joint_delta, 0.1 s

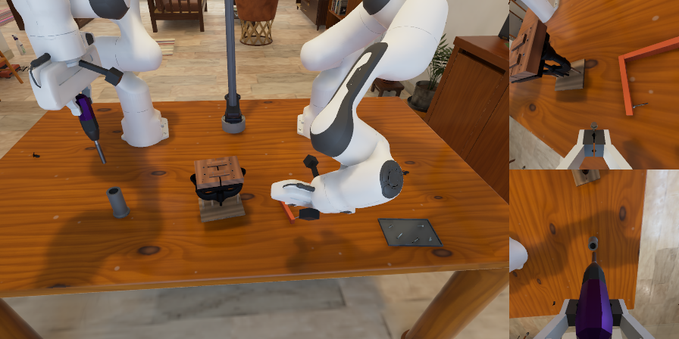R joints -10 -24 12 139 6 64 -86, 480 -336 358, 0 1 -100, 99 -10 0, 32. L joints -28 45 45 106 9 66 10, 577 146 119, -51 -51 -69, -17 85 -50, 2. Camera 1118 3 669, -78 6 -63, 7 100 1

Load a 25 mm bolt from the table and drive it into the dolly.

R500498500500499499500491 L489515499480538559538498
